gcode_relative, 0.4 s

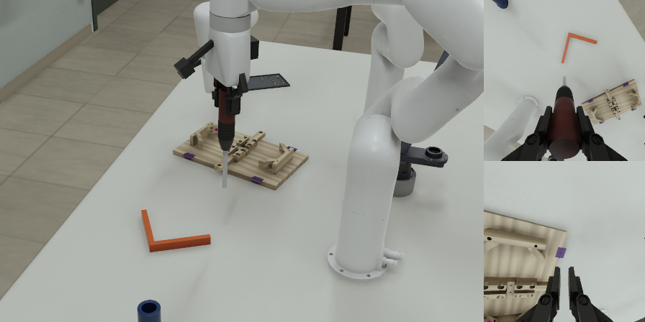R 485 -126 116, -8 -25 -96, 2 -97 25, 11. L 353 327 337, 1 -2 -100, 69 -72 2, 34. Camera 65 1464 896, 19 -84 -51, -97 -24 4

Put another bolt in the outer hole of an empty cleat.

T1 G91 G1 X29.3 Y-67.4 Z6.2 A16.9 B10.9 C21.2 S11.3
T2 G91 G1 X-0.1 Y5.7 Z-0.8 A0.0 B0.0 C0.0 S0.0
